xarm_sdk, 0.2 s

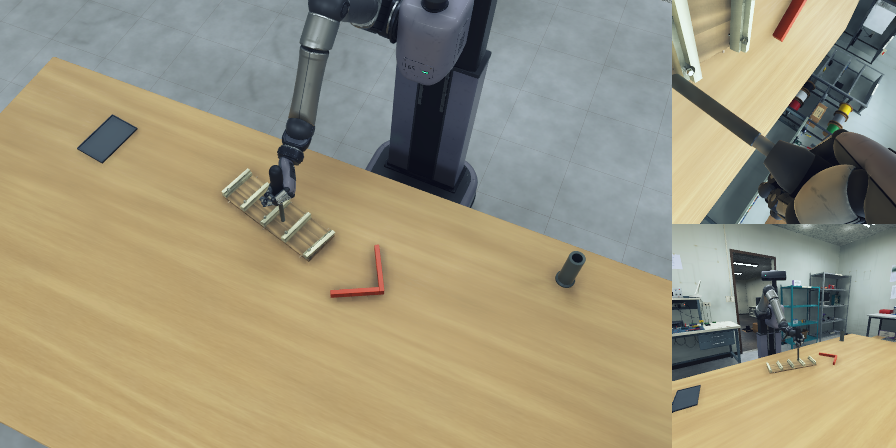R 645 -176 153, 75 -52 -41, 54 84 -6, 0, tips 13 39 101, 20 39 104, 4 32 98, -9 33 66. Base. Camera 1404 405 1552, -47 -24 -85, -44 90 -1
arm.set_servo_cartesian([644.6, -176.4, 153.2, -172.0, 65.7, 154.4])
arm.set_gripper_position(0)
arm.move_thumb(12.6, 39.4, 100.6)
arm.move_index(19.8, 39.1, 104.3)
arm.move_middle(4.2, 31.9, 98.4)
arm.move_ring(-8.8, 33.4, 66.4)
base.move(0.0, 0.0, 0.0)

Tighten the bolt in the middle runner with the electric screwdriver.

arm.set_servo_cartesian([651.7, -169.3, 151.1, -172.0, 65.5, 154.4])
arm.move_thumb(11.6, 57.3, 92.4)
arm.move_index(12.6, 20.2, 93.3)
arm.move_middle(3.4, 28.3, 96.0)
arm.move_ring(-8.8, 34.1, 55.3)
base.move(-0.1, 0.0, 0.0)
